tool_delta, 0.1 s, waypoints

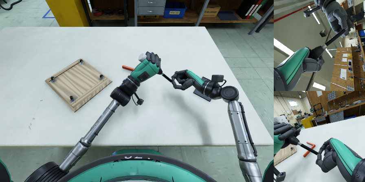R 160 436 329, -83 55 9, 5 -8 100, 0, tips 18 41 106, 19 53 107, 7 45 63, -10 43 56, -22 42 51. L 71 327 390, 23 -7 97, -78 58 23, 0, tips 34 -64 102, 20 -39 66, 5 -37 66, -9 -33 62, -22 -32 59. Base. Head 0 52. Camera 561, 0 84 54, 100 0 0

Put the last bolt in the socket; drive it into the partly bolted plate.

R501500500500499501501t501505497i501495496m500499501r500500500l500500501 L500499500501500500500t500499500i500492490m500492495r499492494l500492490 B500499500 E500500
